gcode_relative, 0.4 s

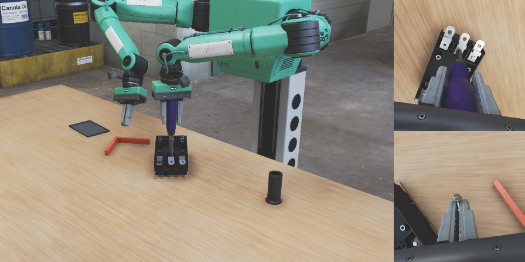R 583 -144 878, 48 28 -83, 20 -96 -20, 4. L 591 87 951, 0 0 -100, 87 -50 1, 35. Camera 1588 1117 1479, -68 -63 -37, -68 73 1

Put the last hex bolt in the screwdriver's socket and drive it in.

T1 G91 G1 X6.7 Y44.8 Z7.8 A-6.0 B-8.2 C12.6 S0.0
T2 G91 G1 X0.0 Y0.0 Z0.0 A0.0 B0.0 C0.0 S0.4
